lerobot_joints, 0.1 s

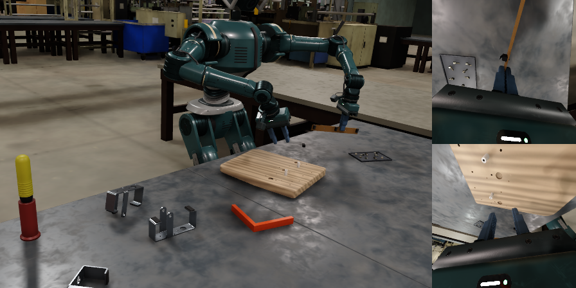R joints 79 58 -93 98 -75 56 94, 480 -199 895, 8 50 -86, -87 -39 -31, 35. L joints 93 48 -116 93 -83 70 -82, 460 266 855, -10 -2 -99, -82 57 7, 2. Torso joints 400. Base. Camera 1322 -1359 1353, -67 66 -33, 69 72 5
{"right_j1.pos": 78.6, "right_j2.pos": 57.7, "right_j3.pos": -93.1, "right_j4.pos": 97.8, "right_j5.pos": -74.7, "right_j6.pos": 56.2, "right_j7.pos": 93.8, "right_grip.pos": 32, "left_j1.pos": 93.3, "left_j2.pos": 48.3, "left_j3.pos": -115.5, "left_j4.pos": 93.1, "left_j5.pos": -83.4, "left_j6.pos": 70.4, "left_j7.pos": -82.4, "left_grip.pos": 1, "t1.pos": 400.2, "forward.pos": 0.0, "left.pos": 0.0, "turn_left.pos": 0.0}

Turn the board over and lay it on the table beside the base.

{"right_j1.pos": 74.9, "right_j2.pos": 58.8, "right_j3.pos": -90.4, "right_j4.pos": 98.4, "right_j5.pos": -66.2, "right_j6.pos": 49.6, "right_j7.pos": 104.8, "right_grip.pos": 32, "left_j1.pos": 94.6, "left_j2.pos": 46.9, "left_j3.pos": -113.1, "left_j4.pos": 99.4, "left_j5.pos": -88.9, "left_j6.pos": 65.6, "left_j7.pos": -84.2, "left_grip.pos": 0, "t1.pos": 399.5, "forward.pos": 0.0, "left.pos": -0.1, "turn_left.pos": 0.0}
